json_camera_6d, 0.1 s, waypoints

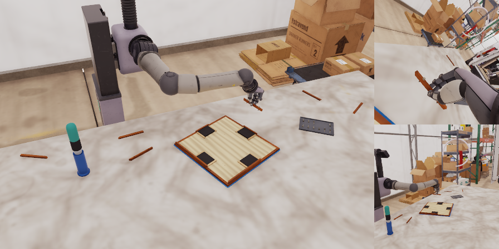R 294 -96 1461, 0 78 62, 76 -41 51, 2, tips 13 33 104, 20 47 106, 6 47 105, -8 35 48. Base. Camera 914, 0 -79 -61
{"arm": {"position": [0.294, -0.096, 1.461], "rotation": [-0.651, -0.471, 0.595, 0.759, -0.408, 0.508], "gripper": 0.002, "thumb": [0.013, 0.033, 0.104], "index": [0.020, 0.047, 0.106], "middle": [0.006, 0.047, 0.105], "ring": [-0.008, 0.035, 0.048]}, "base": [0.000, 0.000, 0.000]}

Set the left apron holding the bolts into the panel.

{"arm": {"position": [0.295, -0.096, 1.462], "rotation": [-0.651, -0.471, 0.595, 0.759, -0.407, 0.508], "gripper": 0.001, "thumb": [0.014, 0.041, 0.102], "index": [0.019, 0.044, 0.104], "middle": [0.005, 0.045, 0.104], "ring": [-0.008, 0.035, 0.049]}, "base": [-0.053, 0.000, 0.000]}
